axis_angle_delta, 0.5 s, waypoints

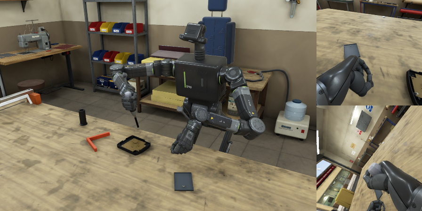R 577 -83 267, 15 98 10, 99 -14 -10, 0, tips 36 65 102, 20 37 69, 5 35 69, -9 31 66, -21 29 64. L 575 97 40, 22 -59 -78, -88 -47 11, 0, tips 18 -39 106, 19 -52 108, 7 -45 63, -10 -43 56, -22 -42 51. Base. Camera 1522 623 734, -78 -49 -39, -53 85 -2

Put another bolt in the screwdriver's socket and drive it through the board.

right position: 3.0 5.5 -0.1; rotation: 0.60 0.50 -0.62 10.1; thumb: -0.2 0.4 -0.2; index: 0.2 0.9 -1.3; middle: -0.1 0.8 -1.1; ring: -0.2 1.2 -1.4; little: -0.2 1.2 -1.7
left position: -0.2 1.2 0.7; rotation: -0.80 0.04 -0.60 16.5; thumb: 0.1 -0.4 -0.2; index: 0.1 0.6 -0.4; middle: 0.0 0.1 0.1; ring: 0.0 0.0 0.0; little: 0.0 0.0 0.0
base: 0.0 0.0 0.0
